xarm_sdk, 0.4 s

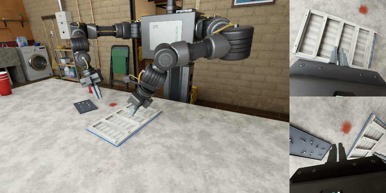R 536 -191 63, 0 38 -92, -51 79 33, 8. L 574 75 60, 0 -53 -85, -100 1 0, 6. Base. Camera 1031 457 388, -75 -52 -40, -56 83 -3
right.set_servo_cartesian([535.5, -191.0, 62.6, 160.5, 11.5, -151.1])
right.set_gripper_position(58)
left.set_servo_cartesian([574.2, 74.8, 60.3, -180.0, -32.3, -90.4])
left.set_gripper_position(47)
base.move(0.0, 0.0, 0.0)

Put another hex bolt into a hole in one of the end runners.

right.set_servo_cartesian([555.9, -230.4, 48.1, 175.9, 0.0, -180.8])
right.set_gripper_position(68)
left.set_servo_cartesian([580.1, 86.9, 48.7, -180.0, -30.4, -90.3])
left.set_gripper_position(0)
